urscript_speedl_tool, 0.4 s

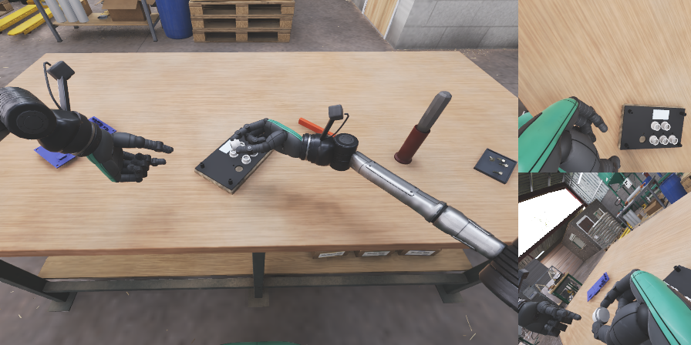R -42 361 384, -92 7 -37, -38 -1 93, 10, tips 15 30 124, 15 65 125, 7 44 64, -10 42 57, -21 41 52. L -201 364 351, 83 47 31, 53 -83 -16, 23, tips 15 -20 125, 15 -73 125, 6 -43 74, -10 -40 66, -21 -39 60. Base. Head -1 42. Camera 517, 0 77 64, 100 0 0

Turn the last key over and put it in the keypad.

speedl(in_tool([0.012, 0.022, 0.046, -0.01, 0.14, 0.03]), a=5) # right
rq_move(255) # right
set_thumb([0.000, 0.000, 0.000]) # right
set_index([0.000, 0.000, 0.000]) # right
set_middle([0.000, 0.000, 0.000]) # right
set_ring([0.000, 0.000, 0.000]) # right
set_little([0.000, 0.000, 0.000]) # right
speedl(in_tool([-0.012, 0.028, 0.025, -0.56, 0.13, -0.40]), a=5) # left
rq_move(192) # left
set_thumb([0.000, 0.000, 0.000]) # left
set_index([0.000, 0.000, 0.000]) # left
set_middle([0.000, 0.000, 0.000]) # left
set_ring([0.000, 0.000, 0.000]) # left
set_little([0.000, 0.000, 0.000]) # left
set_base([0.000, 0.000, 0.000])
set_head([0.00, 0.00])
